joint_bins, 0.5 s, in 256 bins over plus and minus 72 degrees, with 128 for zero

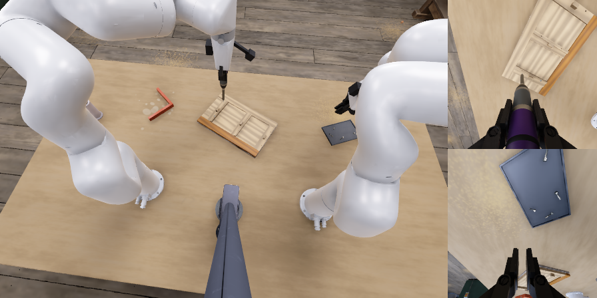R joints 74 20 -97 137 42 61 42, 438 -412 122, 1 31 -95, -100 5 0, 11. L joints 58 2 -27 115 1 63 -59, 468 78 229, 0 0 -100, -100 0 0, 29. Camera -100 7 785, 41 5 -91, 12 -99 0

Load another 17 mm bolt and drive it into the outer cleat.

138 141 118 142 158 119 157 32 128 128 128 128 128 128 128 0
